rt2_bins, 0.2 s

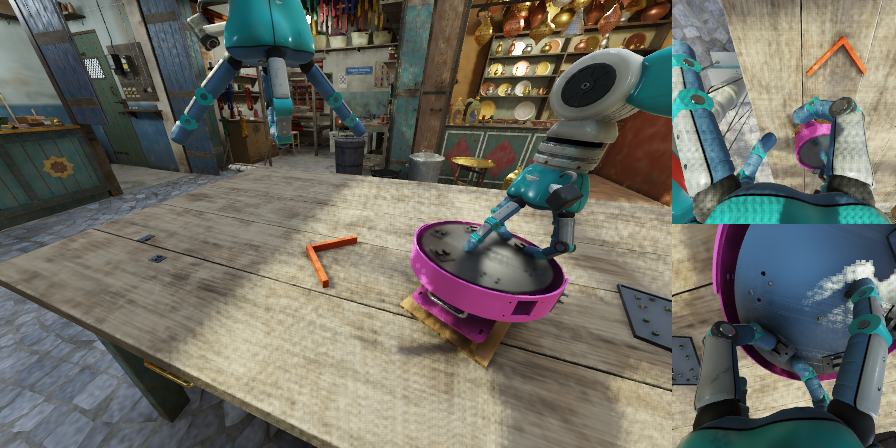R 544 -81 120, -5 7 -100, 80 60 0, 26, tips 0 -20 109, 84 0 117, 0 19 109, -81 0 119. L 369 216 279, 0 0 -100, 70 71 0, 29, tips 0 21 111, 96 0 109, 0 -21 111, -96 0 109. Base. Head 26 28. Camera 158 41 321, 79 39 -48, 45 -90 0

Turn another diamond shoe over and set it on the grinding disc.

0 128 128 128 128 128 128 193 128 127 128 128 128 128 128 128 128 128 128 128 128 128 128 128 128 128 197 128 128 128 128 128 128 128 128 128 128 128 128 128 128 128 128 128
